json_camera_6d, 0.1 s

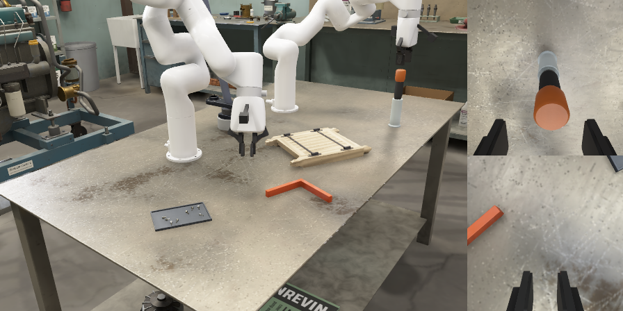R 42 -21 1278, -3 100 0, -98 -3 17, 20. L 648 -371 1636, 3 92 39, -64 32 -70, 62. Camera 596, -3 -92 -39
{"right": {"position": [0.042, -0.021, 1.278], "rotation": [-0.170, -0.010, -0.985, -0.985, -0.031, 0.170], "gripper": 0.020}, "left": {"position": [0.648, -0.371, 1.636], "rotation": [0.769, 0.227, -0.598, -0.639, 0.320, -0.700], "gripper": 0.062}}

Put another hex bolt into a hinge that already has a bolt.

{"right": {"position": [0.005, 0.000, 1.243], "rotation": [-0.173, -0.147, -0.974, -0.982, -0.044, 0.182], "gripper": 0.020}, "left": {"position": [0.648, -0.371, 1.636], "rotation": [0.769, 0.227, -0.598, -0.639, 0.320, -0.700], "gripper": 0.062}}
